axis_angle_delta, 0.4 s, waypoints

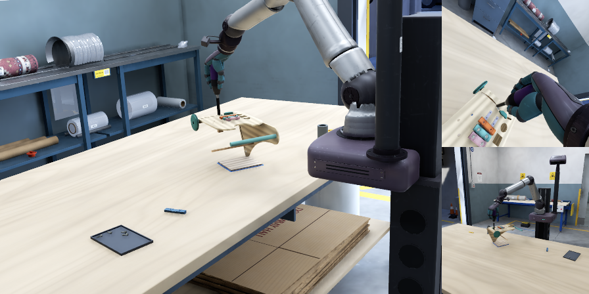R 693 -194 277, 0 -3 -100, 96 -29 1, 26, tips 15 25 124, 21 66 125, 4 66 125, -12 61 122, -28 62 109. Base. Camera -511 1321 622, 60 -75 -28, -79 -60 -6

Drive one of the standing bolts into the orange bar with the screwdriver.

position: -0.1 0.2 -0.9; rotation: 0.73 0.67 0.07 0.3; gripper: 1.1; thumb: 0.4 3.5 -1.4; index: -0.1 -2.0 -0.8; middle: 0.1 -1.1 -0.4; ring: 0.0 0.0 0.0; little: 0.0 0.0 0.0
base: 0.0 0.0 0.0
